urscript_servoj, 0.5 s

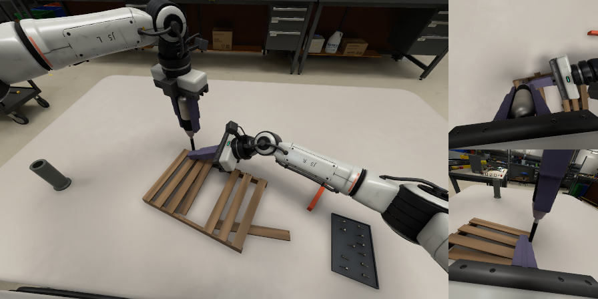R joints 58 16 -77 76 -80 31 -48, 524 156 46, 15 87 -47, 98 -17 0, 0. L joints 98 29 -93 80 -84 90 27, 545 155 159, 4 -1 -100, -40 -92 0, 36. Torso joints 300. Base. Head 6 48. Camera 148 8 507, 67 7 -74, 11 -99 0
servoj([1.0067, 0.2829, -1.3518, 1.3178, -1.3923, 0.5468, -0.8329]) # right
rq_move(255) # right
servoj([1.7176, 0.5137, -1.6304, 1.3876, -1.4690, 1.5689, 0.4634]) # left
rq_move(184) # left
set_torso([0.300])
set_base([0.000, 0.000, 0.0000])
set_head([0.1112, 0.8381])

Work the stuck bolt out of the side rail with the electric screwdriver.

servoj([1.0107, 0.2783, -1.3739, 1.3001, -1.4130, 0.5521, -0.8134]) # right
servoj([1.7199, 0.5384, -1.6268, 1.4275, -1.4813, 1.5477, 0.4783]) # left
rq_move(254) # left
set_base([0.000, 0.000, -0.0003])
